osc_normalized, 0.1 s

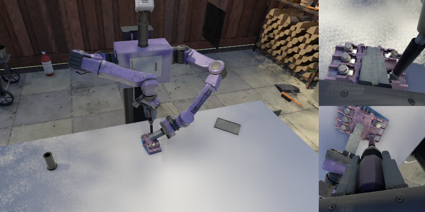R 454 -58 174, -2 7 -100, -79 -61 -3, 34. L 493 -60 50, 4 -91 -41, -100 -5 0, 0. Base. Camera 1320 -309 958, -74 25 -62, 29 96 4

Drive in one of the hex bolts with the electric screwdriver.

[-0.003, 0.002, -0.007, 0.000, 0.000, 0.000, 1.00, 0.000, 0.000, 0.000, 0.000, 0.000, 0.000, 1.00, 0.000, 0.000, 0.000]
